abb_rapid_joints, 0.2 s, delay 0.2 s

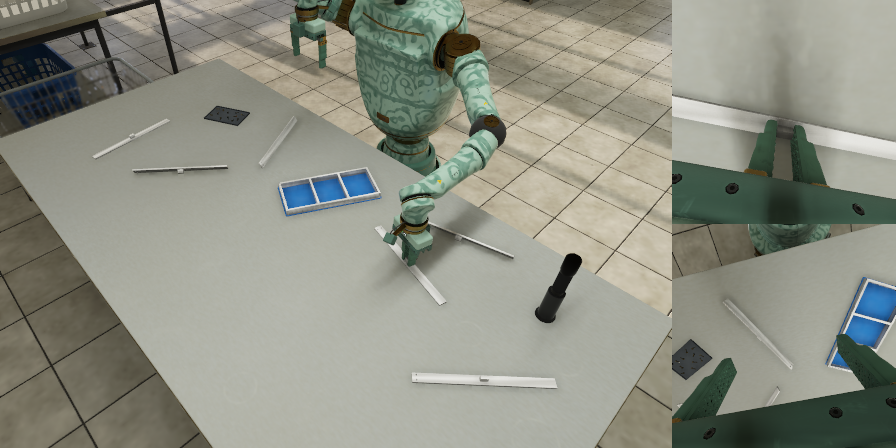R joints 135 34 -90 115 -97 116 -136, 395 -112 323, 0 0 -100, 0 100 0, 110. L joints 82 54 -76 59 110 -97 18, 579 485 20, 0 1 -100, -27 -96 -1, 17. Torso joints 230. Base. Camera 1288 967 965, -49 -53 -70, -73 68 -1
T_ROB_R: MoveAbsJ [135.1,33.8,-90.3,114.9,-96.9,116.1,-136.4], vmax, fine, tool0;
T_ROB_R: g_MoveTo 110.0;
T_ROB_L: MoveAbsJ [81.7,53.9,-76.3,59.2,110.4,-96.9,18.4], vmax, fine, tool0;
T_ROB_L: g_MoveTo 17.0;
Set_torso [230.0];
Set_base [0.0,0.0,0.0];

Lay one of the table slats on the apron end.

T_ROB_L: MoveAbsJ [82.2,54.3,-76.2,59.9,110.9,-97.7,19.2], vmax, fine, tool0;
T_ROB_L: g_MoveTo 0.0;
